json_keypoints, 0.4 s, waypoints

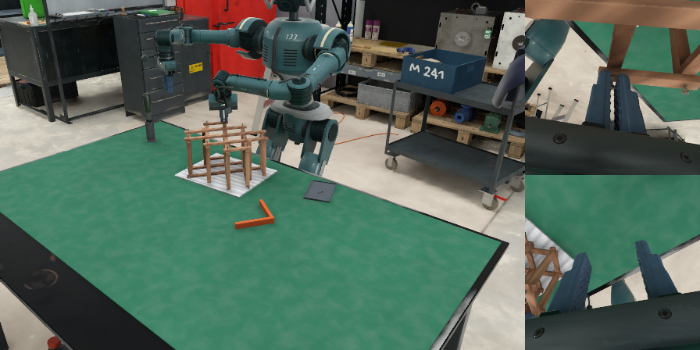R 441 -340 280, 1 0 -100, -35 -94 0, 46. L 373 -82 188, -35 -32 -88, 70 -71 -1, 6. Base. Camera 1646 1192 821, -69 -58 -44, -64 76 1
{"right": {"points": [440.3, -339.2, 399.8, 452.8, -308.7, 279.8, 429.7, -370.4, 279.8]}, "left": {"points": [415.0, -42.7, 293.8, 382.3, -90.9, 188.1, 364.1, -72.4, 188.5]}, "base": [0.0, 0.0, 0.000]}

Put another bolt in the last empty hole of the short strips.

{"right": {"points": [440.3, -339.2, 399.8, 452.8, -308.7, 279.8, 429.7, -370.3, 279.8]}, "left": {"points": [414.4, -43.0, 291.6, 379.9, -89.4, 185.9, 365.6, -74.8, 186.2]}, "base": [0.0, 0.2, 0.000]}
